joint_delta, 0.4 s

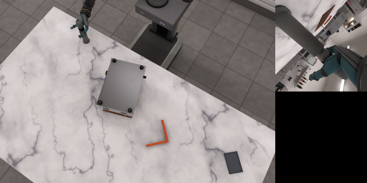R joints 55 59 4 88 100 78 126, 542 -287 903, 96 -26 -6, 26 96 5, 70, tips 12 -2 105, 20 81 106, 5 81 105. Torso joints 538. Base. Camera 994 447 2072, -27 -17 -95, -54 84 0

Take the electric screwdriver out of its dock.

R496508503482502493508501t500500500i500500500m500500500
